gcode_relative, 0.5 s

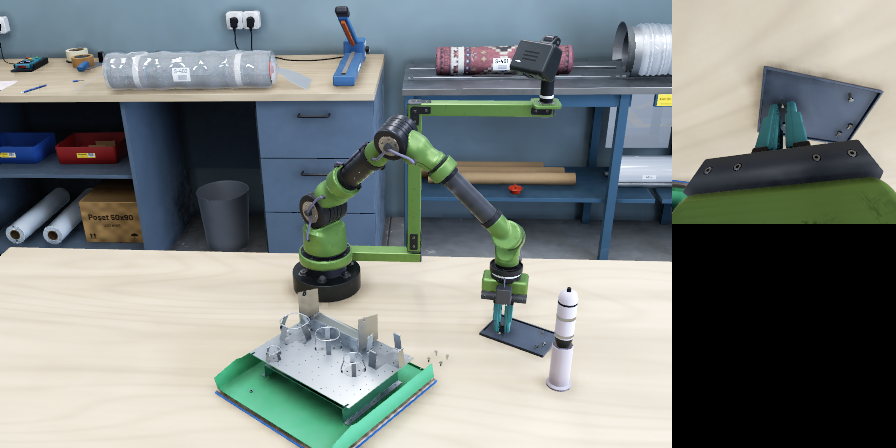R 180 415 17, 0 0 -100, 17 99 0, 11. Camera 1553 246 907, -90 -13 -42, -12 99 -4

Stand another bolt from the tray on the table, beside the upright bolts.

G91 G1 X-1.6 Y1.5 Z6.3 A2.3 B13.3 C0.3 S15.1
